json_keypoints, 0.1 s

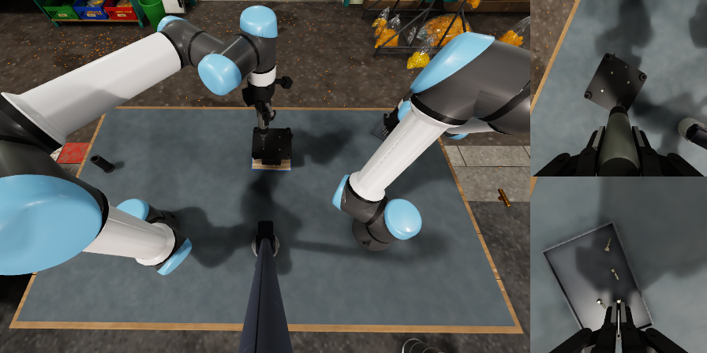R 533 -587 28, 0 0 -100, -89 -46 0, 2. L 372 12 311, 1 -2 -100, -88 -47 0, 36. Camera -99 1 842, 43 0 -90, 1 -100 0
{"right": {"points": [533.4, -586.4, 148.3, 542.6, -581.7, 28.2, 523.2, -591.6, 28.3]}, "left": {"points": [370.8, 14.6, 431.0, 347.1, -0.5, 311.1, 396.2, 25.5, 311.0]}}

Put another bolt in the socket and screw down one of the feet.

{"right": {"points": [533.4, -586.4, 151.3, 541.8, -582.1, 31.2, 524.0, -591.2, 31.3]}, "left": {"points": [371.0, 14.6, 434.0, 351.0, 1.6, 314.1, 392.2, 23.4, 313.9]}}
